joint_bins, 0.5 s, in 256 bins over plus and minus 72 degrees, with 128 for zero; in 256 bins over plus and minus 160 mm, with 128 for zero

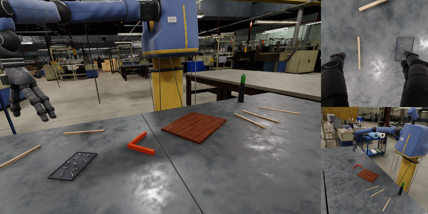R joints 66 75 -76 67 -79 -2 27, 646 -872 191, -1 0 -100, 59 81 0, 152, tips 0 -92 177, 15 90 178, -15 90 178. Torso joints 863. Base. Camera 1336 -558 374, -91 28 -31, 31 95 -6

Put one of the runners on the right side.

127 127 128 122 129 129 123 220 128 140 128 128 116 128 128 116 128 128 128 128 128
